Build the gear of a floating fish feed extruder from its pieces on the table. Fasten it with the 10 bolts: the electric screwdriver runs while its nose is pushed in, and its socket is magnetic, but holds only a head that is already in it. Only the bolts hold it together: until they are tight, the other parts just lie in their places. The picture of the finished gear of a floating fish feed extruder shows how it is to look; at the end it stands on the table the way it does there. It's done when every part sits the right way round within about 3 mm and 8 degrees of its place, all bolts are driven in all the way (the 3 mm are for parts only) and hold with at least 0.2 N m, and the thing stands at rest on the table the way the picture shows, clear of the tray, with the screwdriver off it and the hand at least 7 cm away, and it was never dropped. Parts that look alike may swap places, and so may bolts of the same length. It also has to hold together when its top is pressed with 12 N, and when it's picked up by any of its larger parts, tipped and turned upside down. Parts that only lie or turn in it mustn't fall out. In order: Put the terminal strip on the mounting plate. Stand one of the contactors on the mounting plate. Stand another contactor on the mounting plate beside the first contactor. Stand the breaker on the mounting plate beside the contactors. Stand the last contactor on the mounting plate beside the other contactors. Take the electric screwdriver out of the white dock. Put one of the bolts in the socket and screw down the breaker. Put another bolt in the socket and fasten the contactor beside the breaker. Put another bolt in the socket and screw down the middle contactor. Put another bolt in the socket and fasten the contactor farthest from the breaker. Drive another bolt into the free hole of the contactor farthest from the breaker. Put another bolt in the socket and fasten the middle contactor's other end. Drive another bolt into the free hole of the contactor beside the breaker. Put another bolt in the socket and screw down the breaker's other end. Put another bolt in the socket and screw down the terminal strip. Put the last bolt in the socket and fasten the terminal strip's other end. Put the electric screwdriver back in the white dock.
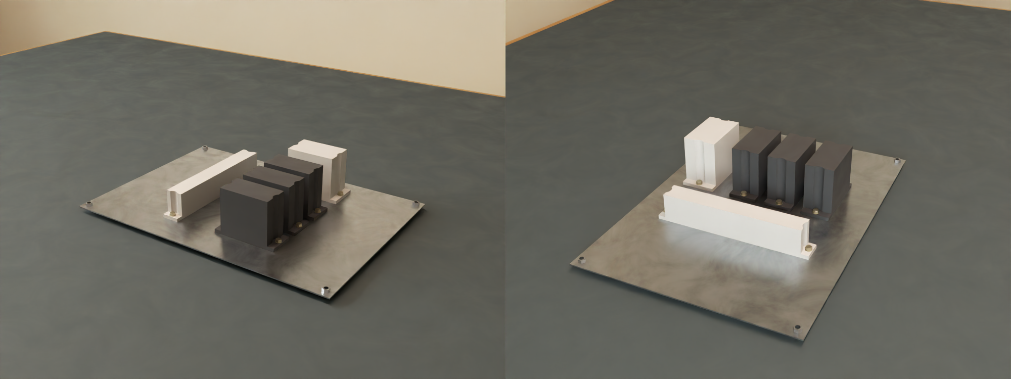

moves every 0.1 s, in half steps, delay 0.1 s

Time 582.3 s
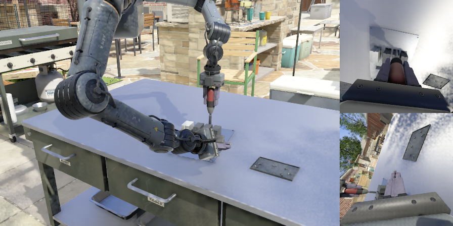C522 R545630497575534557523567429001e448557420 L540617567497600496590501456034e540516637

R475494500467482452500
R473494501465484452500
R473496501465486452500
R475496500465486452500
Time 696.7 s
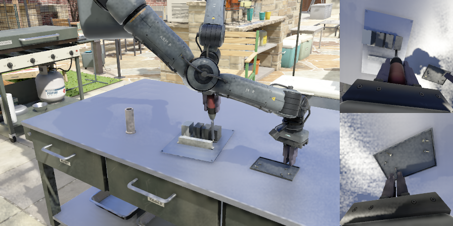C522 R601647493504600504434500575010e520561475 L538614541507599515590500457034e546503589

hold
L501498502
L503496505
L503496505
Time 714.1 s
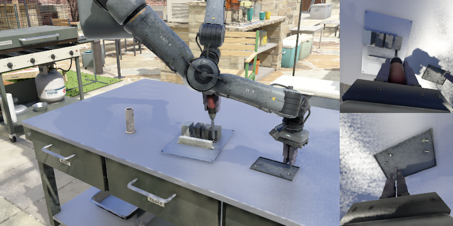C522 R601647493504600504434500575010e520561475 L538614542507599516590500456034e546504590

L499500498
L500498500
L501498504
hold
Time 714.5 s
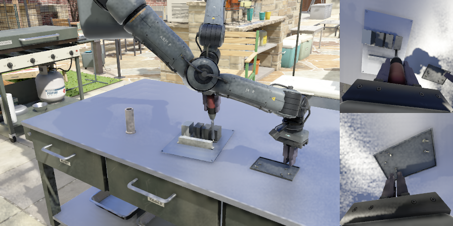C522 R601647493504600504434500575010e520561475 L538614542507599515590500456034e546504590

L501498502
hold
L499498498
L497498495
L499500496
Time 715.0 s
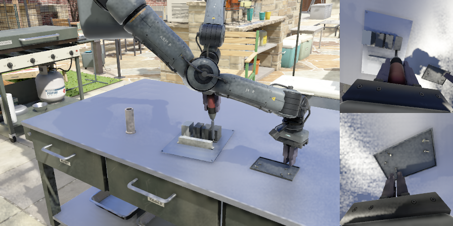C522 R601647493504600504434500575010e520561475 L538614542507599515590500456034e546504590

L503500505495500503500
L507498514493500504500
L510498517491500504500
L507498512491500504500
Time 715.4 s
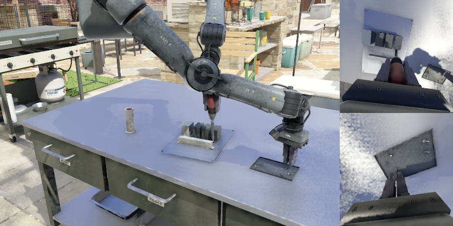C522 R601647493504600504434500575010e520561475 L539614543505599512590500456034e547504596

L502498507
hold
L500498500500500500500
hold
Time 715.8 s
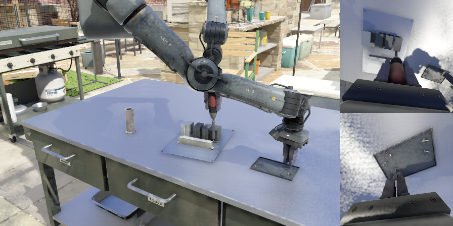C522 R601647493504600504434500575010e520561475 L540614544504600508590500456034e547504599

hold
hold
hold
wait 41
R499506502500498500500 L502502501
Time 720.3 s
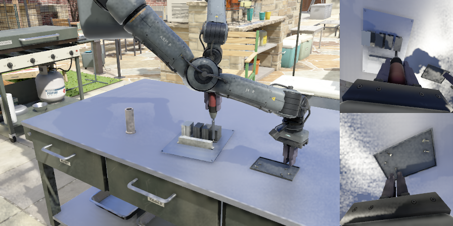C522 R601647493504600504434500575010e520561475 L540614545504600508590500456034e547504599

R501514502500496500500 L503504503498500501500
R501518502500496500500 L501506502
R499514502 L501506502
R498512499 L500506500
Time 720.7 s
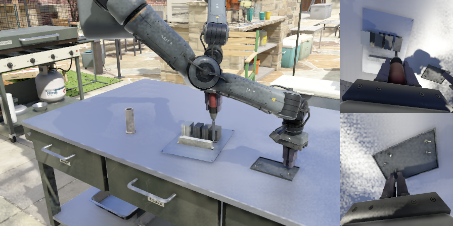C522 R601651494504600504432500573010e521560476 L540616545503600507590500456034e548505600

R498514499500500500490 L500506500
R499508502
L500504500
hold
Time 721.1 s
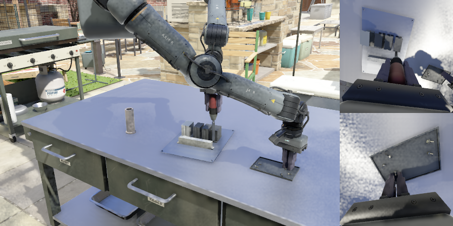C522 R600652494504600504432500573010e522559476 L540616545503600507590500456034e547505600

hold
L498504499
hold
hold
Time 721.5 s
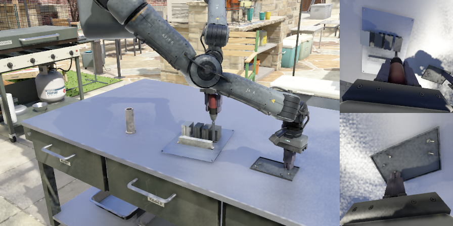C522 R601652494504600504432500573001e522559476 L540616545503600508590500456034e547505600

hold
hold
hold
hold
